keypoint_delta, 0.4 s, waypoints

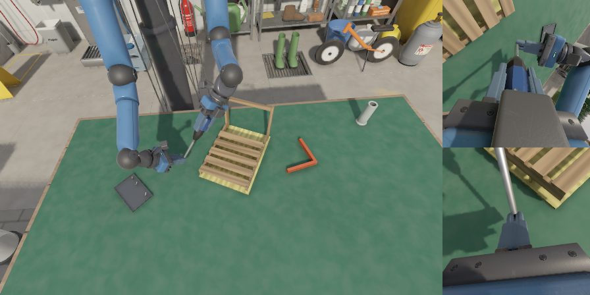R -213 746 474, 61 69 39, 53 0 -85, 2. L -116 620 536, -54 77 -34, -65 -64 -41, 34. Base. Camera 802, -5 81 58, 100 6 0

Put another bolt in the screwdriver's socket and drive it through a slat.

R500500500496501506504500494 L500500500506505506492492497 B500500500
